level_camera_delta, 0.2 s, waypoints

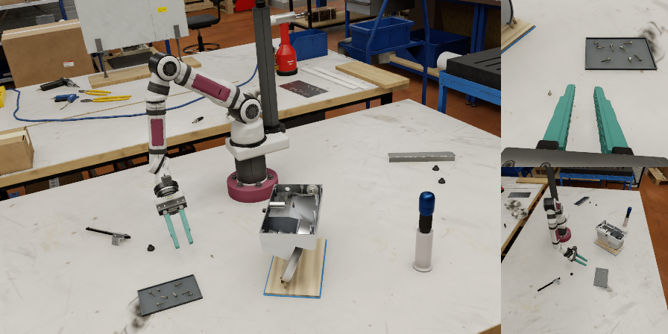R -258 762 1109, 29 62 -73, -95 9 -29, 26. Camera 818, -4 45 89, 99 10 0

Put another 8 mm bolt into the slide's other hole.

R523500513488485499500
